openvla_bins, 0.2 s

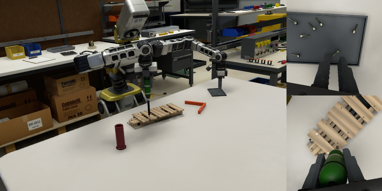R 21 -52 1363, 8 82 57, 100 -5 -8, 31. L 531 -63 1843, 6 94 34, 19 -34 92, 15. Base. Camera 1398, -7 -94 -34

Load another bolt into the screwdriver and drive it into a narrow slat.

128 128 128 128 128 128 49 128 128 128 128 128 128 34 128 128 128
